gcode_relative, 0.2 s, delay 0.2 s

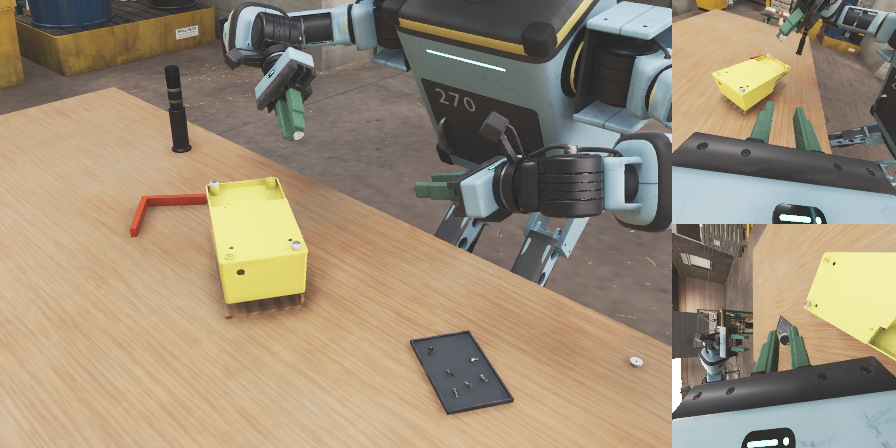R 518 -78 257, 47 73 -49, 20 -63 -75, 16. L 490 182 239, 0 -94 -34, -100 0 1, 28. Base. Camera 1160 668 656, -61 -61 -51, -71 70 0

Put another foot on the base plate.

T1 G91 G1 X-8.4 Y-25.5 Z-18.3 A-11.4 B-1.4 C3.2 S11.0
T2 G91 G1 X-20.0 Y38.6 Z-21.3 A8.7 B0.0 C-0.3 S28.1
